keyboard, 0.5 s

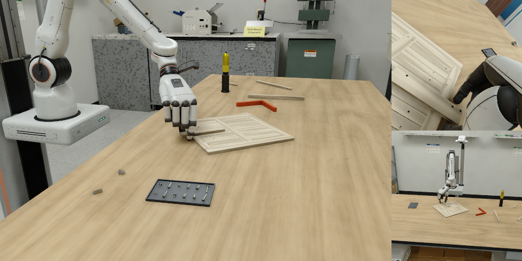R -39 383 1035, 1 100 -2, 37 -2 -93, 26, tips 22 33 176, 21 100 178, 9 61 105, -14 57 94, -30 56 84. Base. Camera 1167, 0 34 94, 100 1 0

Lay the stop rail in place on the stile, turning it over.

> f2 x1
